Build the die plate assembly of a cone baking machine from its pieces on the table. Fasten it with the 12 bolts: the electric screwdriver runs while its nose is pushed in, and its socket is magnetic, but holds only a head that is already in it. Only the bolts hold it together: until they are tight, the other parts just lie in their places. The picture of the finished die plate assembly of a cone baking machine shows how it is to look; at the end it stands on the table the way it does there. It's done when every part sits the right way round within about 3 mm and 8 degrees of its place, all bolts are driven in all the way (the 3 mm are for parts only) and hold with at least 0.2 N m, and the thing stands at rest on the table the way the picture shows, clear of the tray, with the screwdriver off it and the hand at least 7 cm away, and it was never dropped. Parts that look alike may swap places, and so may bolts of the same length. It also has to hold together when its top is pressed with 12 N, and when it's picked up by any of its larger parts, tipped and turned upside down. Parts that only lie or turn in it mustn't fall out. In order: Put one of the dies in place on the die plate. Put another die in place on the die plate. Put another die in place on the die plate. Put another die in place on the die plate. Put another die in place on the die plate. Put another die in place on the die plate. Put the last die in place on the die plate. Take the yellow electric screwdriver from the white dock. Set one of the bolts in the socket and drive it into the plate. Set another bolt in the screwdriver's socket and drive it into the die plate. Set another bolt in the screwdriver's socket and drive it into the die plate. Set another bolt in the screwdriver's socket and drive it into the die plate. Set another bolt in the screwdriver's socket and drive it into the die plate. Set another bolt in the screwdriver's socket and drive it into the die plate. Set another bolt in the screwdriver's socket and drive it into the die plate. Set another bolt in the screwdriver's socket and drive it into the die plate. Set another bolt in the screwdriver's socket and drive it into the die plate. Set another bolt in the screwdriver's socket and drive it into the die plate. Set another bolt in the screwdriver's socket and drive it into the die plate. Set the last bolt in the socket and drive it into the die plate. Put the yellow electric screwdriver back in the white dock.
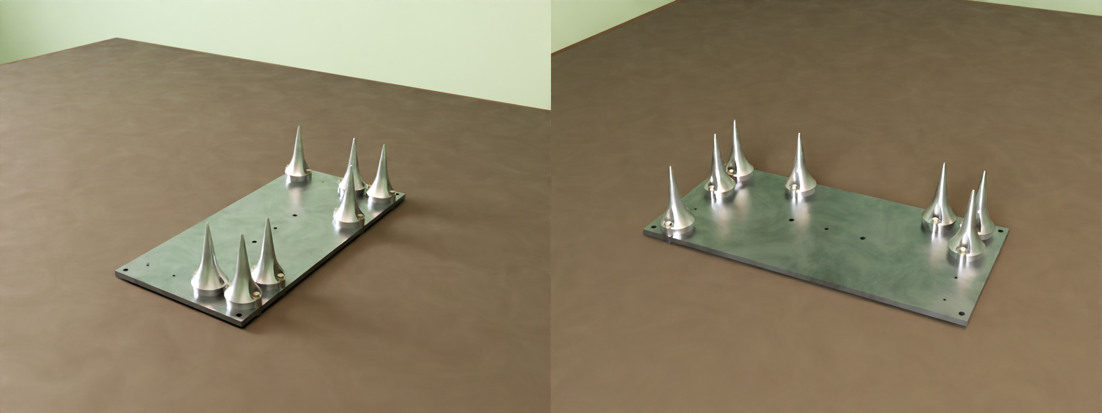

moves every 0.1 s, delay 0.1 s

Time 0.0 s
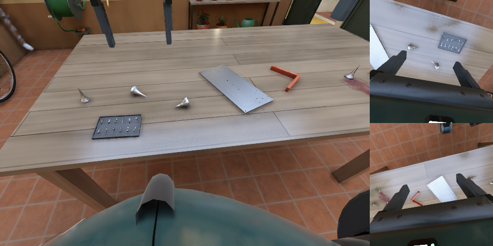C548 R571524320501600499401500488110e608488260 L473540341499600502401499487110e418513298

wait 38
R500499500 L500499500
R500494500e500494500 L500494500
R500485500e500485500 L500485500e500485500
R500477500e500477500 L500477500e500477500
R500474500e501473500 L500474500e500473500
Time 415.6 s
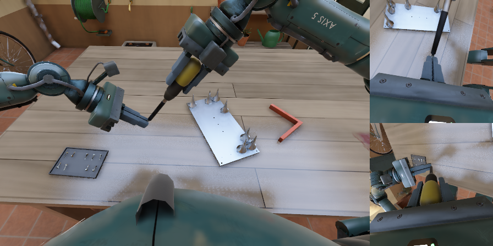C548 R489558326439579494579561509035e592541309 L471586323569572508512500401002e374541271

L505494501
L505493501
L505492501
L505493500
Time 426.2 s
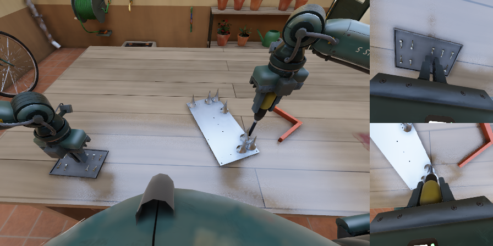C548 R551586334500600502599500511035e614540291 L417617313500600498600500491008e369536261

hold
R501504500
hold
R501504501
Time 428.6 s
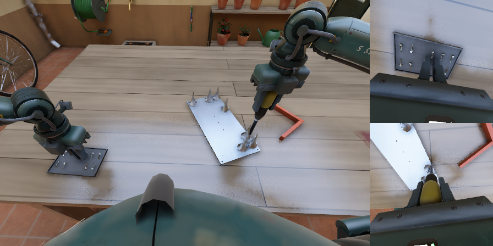C548 R551585335499600503599500512035e613541291 L417616315500600498600500491008e369536263

L500504503
L500503501
L500502501
R501504500 L500502500
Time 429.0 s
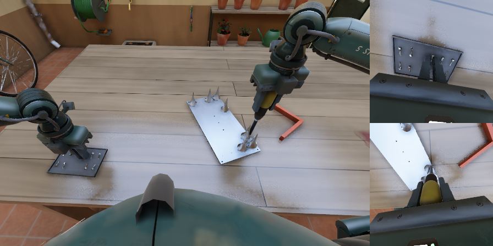C548 R551585335499600502599500512035e613541291 L417617316499600498600500491008e370536264

R501505500
hold
hold
hold
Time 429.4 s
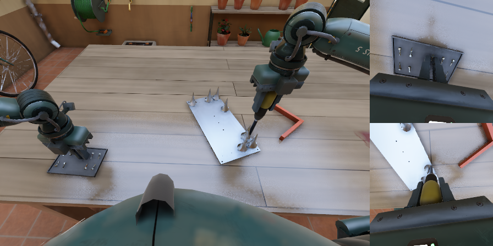C548 R551586335499600502599500512035e613541291 L417618316499600498600500491008e370537264

hold
hold
R501505500
L500501500
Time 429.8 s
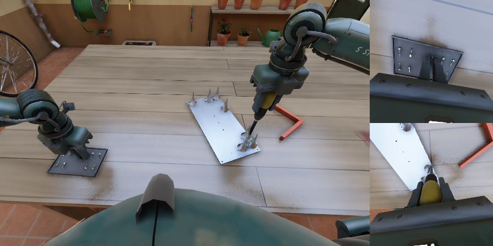C548 R551586335499600502599500512035e613541291 L417618316499600498600500491008e370537264

hold
L500501499500500500497
hold
L500501500499500500497
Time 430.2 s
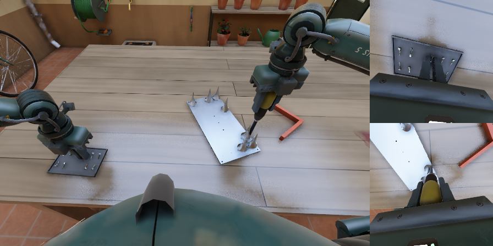C548 R551586335499600502599500512035e613541291 L417618316500600498600500491002e370537264

hold
L500501500500500500500
R501505501
hold
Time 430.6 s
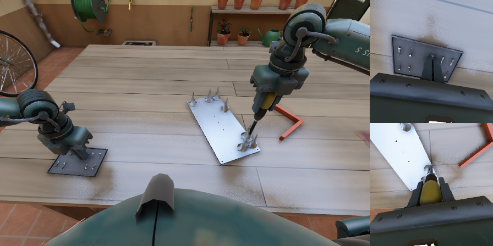C548 R551586335499600502599500512035e613541291 L417618316500600498600500491002e370537264

hold
hold
R501504500
hold
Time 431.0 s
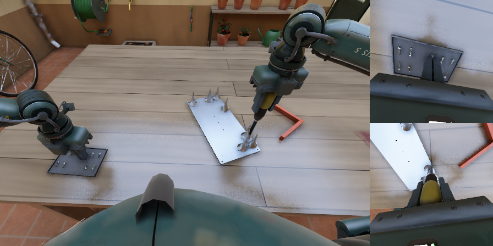C548 R551586335499600502599500512035e613541291 L417618316500600498600500492002e370537264

hold
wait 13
R501502500 L500500501
R501498501 L500497500
R501490501 L502492501500502499500
